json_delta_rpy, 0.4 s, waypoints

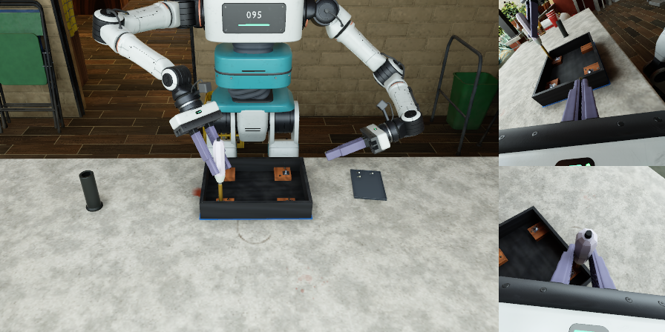R 622 -96 165, 48 43 -76, 67 -74 0, 28. L 455 227 95, 9 -92 -37, -96 1 -28, 2. Base. Camera 1538 -31 781, -83 1 -56, 1 100 0

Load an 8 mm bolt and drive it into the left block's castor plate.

{"right": {"position": {"x": -0.3, "y": -0.7, "z": -6.7}, "rotation": {"roll": 0.0, "pitch": 0.2, "yaw": -0.1}, "grip": 0.00}, "left": {"position": {"x": 1.3, "y": -12.8, "z": 5.9}, "rotation": {"roll": -6.4, "pitch": 13.7, "yaw": 4.1}, "grip": 0.00}}
